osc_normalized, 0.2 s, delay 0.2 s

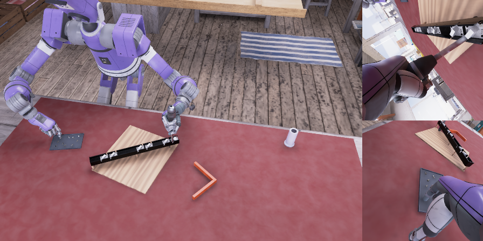R 476 -131 25, -10 -15 -98, 7 99 -15, 50, tips 15 3 125, 15 91 126, 7 44 74, -10 40 66. L 494 497 176, 91 36 -19, -33 93 17, 0, tips 36 -65 102, 20 -35 72, 5 -34 71, -9 -30 67. Base. Camera 1317 710 1082, -70 -15 -70, -21 98 -1

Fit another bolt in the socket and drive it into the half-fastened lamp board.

[0.002, 0.022, 0.057, 0.016, -0.008, 0.001, 0.07, 0.001, 0.019, -0.025, 0.000, -0.050, -0.069, 0.000, 0.000, 0.000, 0.000, 0.000, 0.000, 0.000, 0.000, 0.000, 0.000, 0.000, 0.000, 1.00, 0.000, 0.000, 0.000, 0.000, 0.000, 0.000, 0.000, 0.000, 0.000, 0.000, 0.000, 0.000, 0.000, 0.000, 0.000]
